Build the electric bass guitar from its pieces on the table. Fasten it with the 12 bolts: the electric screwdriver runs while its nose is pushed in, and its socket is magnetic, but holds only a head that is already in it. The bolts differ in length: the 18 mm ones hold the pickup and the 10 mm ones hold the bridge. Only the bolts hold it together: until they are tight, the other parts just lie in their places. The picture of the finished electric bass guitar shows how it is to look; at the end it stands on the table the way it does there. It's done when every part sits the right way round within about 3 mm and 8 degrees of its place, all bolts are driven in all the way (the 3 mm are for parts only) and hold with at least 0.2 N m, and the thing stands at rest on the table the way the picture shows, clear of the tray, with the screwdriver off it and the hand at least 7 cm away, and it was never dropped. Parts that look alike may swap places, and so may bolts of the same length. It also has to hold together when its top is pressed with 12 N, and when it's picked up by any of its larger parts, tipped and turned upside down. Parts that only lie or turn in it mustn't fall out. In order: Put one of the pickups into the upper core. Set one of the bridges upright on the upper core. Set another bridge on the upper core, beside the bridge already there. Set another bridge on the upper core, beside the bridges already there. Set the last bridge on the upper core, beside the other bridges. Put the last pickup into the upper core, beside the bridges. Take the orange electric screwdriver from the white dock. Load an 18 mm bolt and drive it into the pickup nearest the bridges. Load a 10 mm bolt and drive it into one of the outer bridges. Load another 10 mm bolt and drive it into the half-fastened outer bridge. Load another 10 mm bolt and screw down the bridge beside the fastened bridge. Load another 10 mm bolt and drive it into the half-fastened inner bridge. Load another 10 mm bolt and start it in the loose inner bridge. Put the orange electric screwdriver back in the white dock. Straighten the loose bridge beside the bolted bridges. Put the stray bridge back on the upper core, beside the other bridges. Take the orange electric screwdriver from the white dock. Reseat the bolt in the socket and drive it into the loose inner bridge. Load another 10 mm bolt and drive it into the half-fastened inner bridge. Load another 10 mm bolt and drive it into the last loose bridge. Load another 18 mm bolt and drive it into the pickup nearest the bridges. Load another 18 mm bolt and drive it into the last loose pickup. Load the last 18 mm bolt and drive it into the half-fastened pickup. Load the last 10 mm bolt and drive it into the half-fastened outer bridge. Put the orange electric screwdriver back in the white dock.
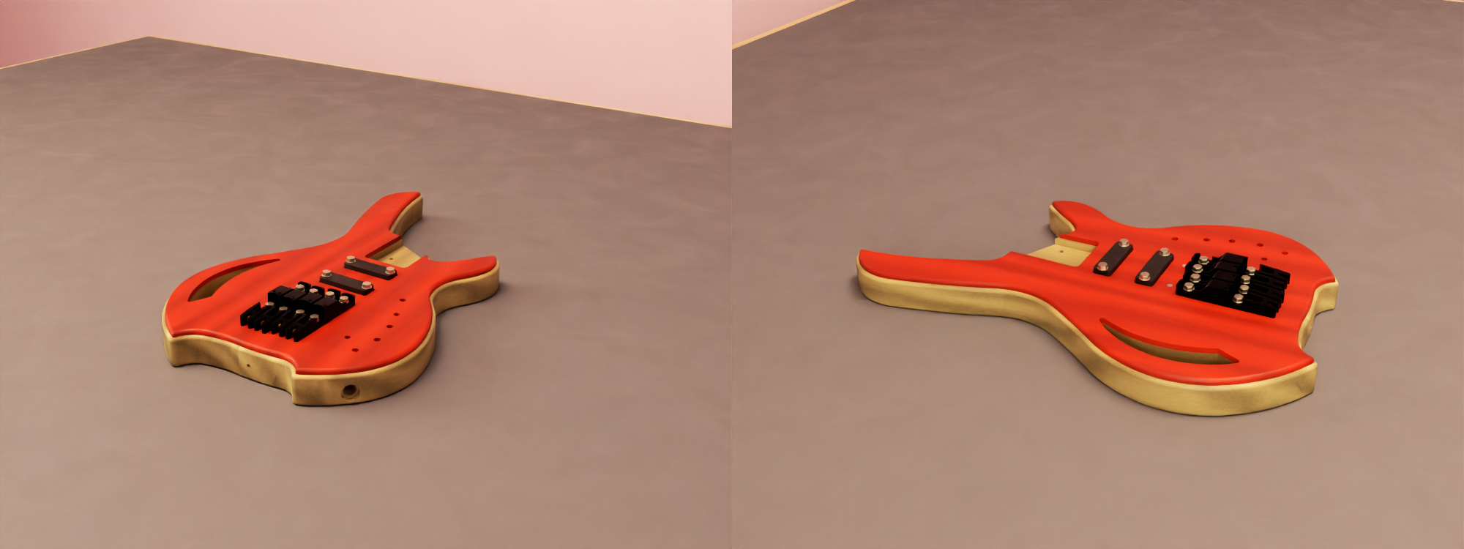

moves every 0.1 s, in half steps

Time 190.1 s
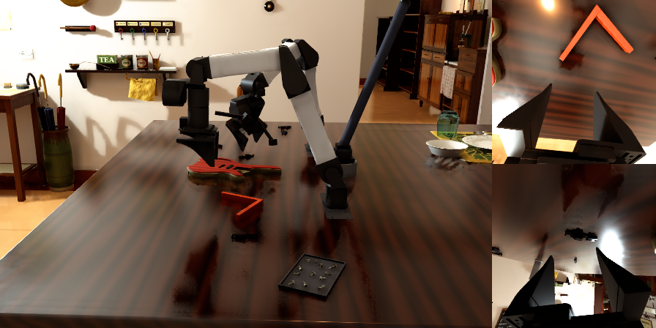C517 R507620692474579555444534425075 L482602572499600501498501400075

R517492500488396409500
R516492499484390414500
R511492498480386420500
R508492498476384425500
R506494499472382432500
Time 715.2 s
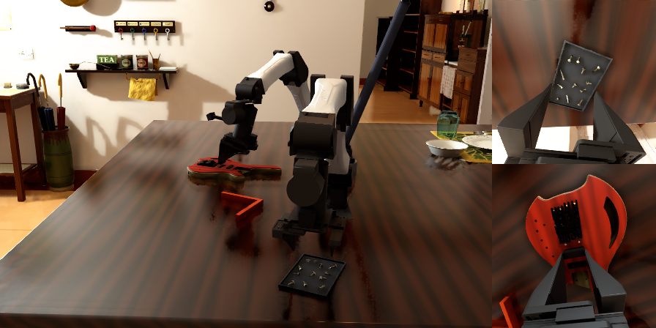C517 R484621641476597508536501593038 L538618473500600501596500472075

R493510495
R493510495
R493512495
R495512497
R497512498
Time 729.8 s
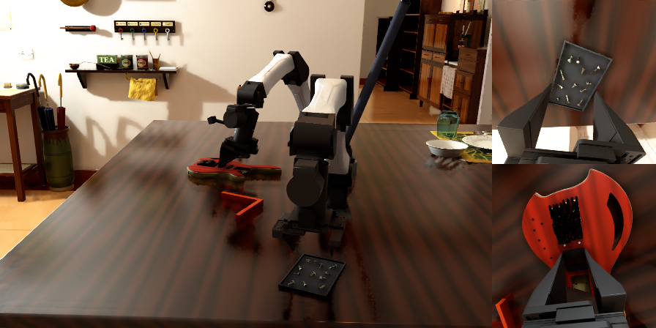C517 R484624641475597507535503594038 L538618473500600501596500472075

R516520509503496478500
R516522509504496476500
R514522507504496476500
R513524506
R511522505
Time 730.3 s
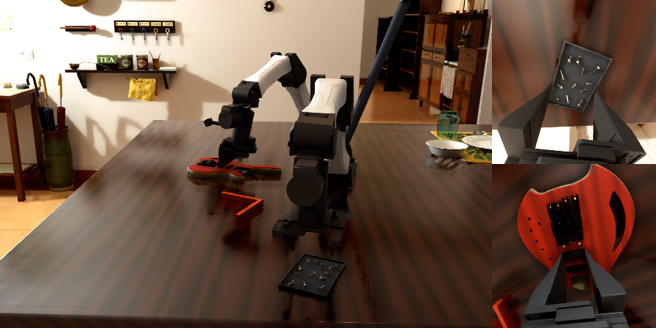C517 R484625641483598507534499594038 L538618473500600501596500472075

R509512504
R507510505501500491500
R505506503502500494500
R505506503501500496515
R506506502501500496510
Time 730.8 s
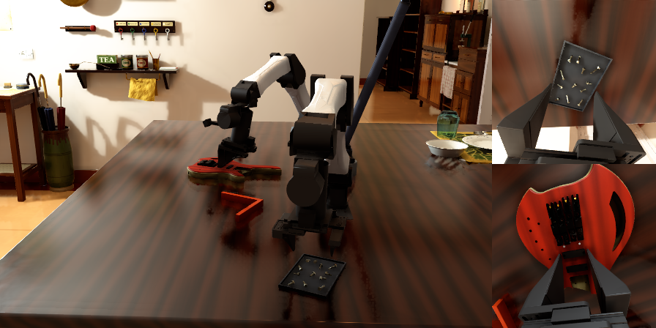C517 R484625641484599506534500594053 L538618473500600501596500472075

hold
R507506505502500497500
R507504507
R510500510
R509490511
R509478511
R507470507
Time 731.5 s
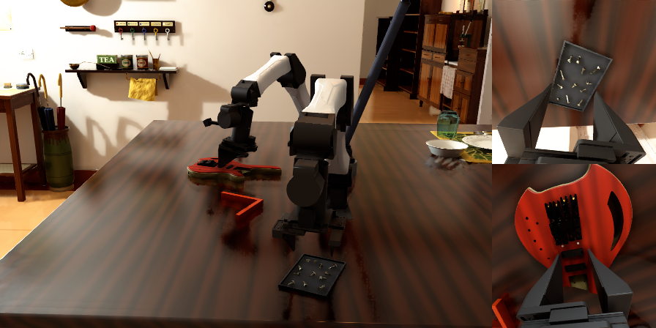C517 R484624642485599507534498594048 L538618473500600501596500472075

R502470501
R500478500
hold
hold
hold
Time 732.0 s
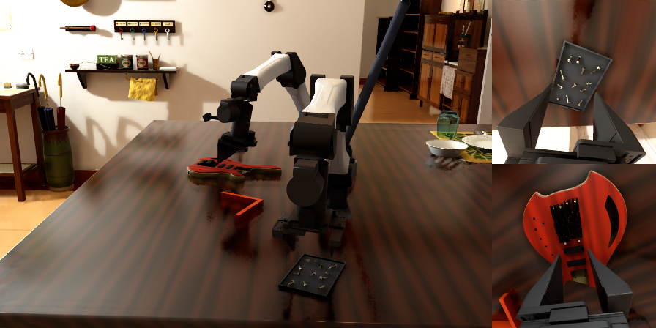C517 R484620642485599507534499594048 L538618473500600501596500472075

hold
hold
hold
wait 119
R498498503494508501527
R489492509484524509500
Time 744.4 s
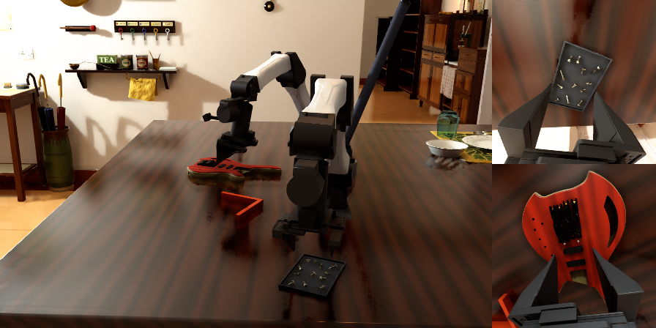C517 R484620642485599507535498594074 L538618473500600501596500472075

R481484531473546515500
R475474558461570524500
R471470587455588530500
R471470612450600534500
R475470624448606537500
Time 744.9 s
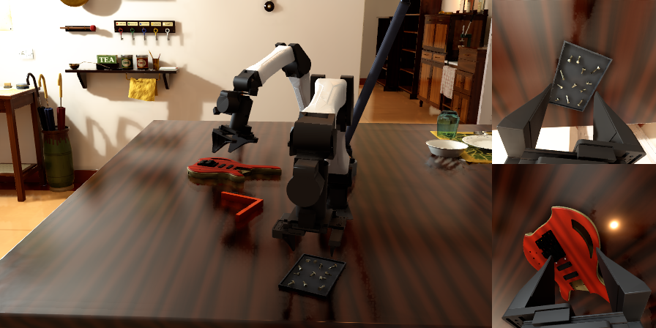C517 R482617659475597498568519571075 L538618473500600501596500472075

R478470631448606537500
R482470631448606540500
R485472631448604540500
R490472630447600541500
R494472632447598541500
